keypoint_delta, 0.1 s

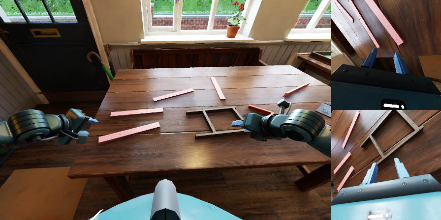R 299 396 339, -11 77 63, 92 32 -23, 48. L -297 396 339, 11 77 63, -61 55 -57, 48. Base. Head 0 42. Camera 549, 0 67 74, 100 0 0

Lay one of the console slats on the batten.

R501535499499499500499499500 L500534500500499500500499500 E500501
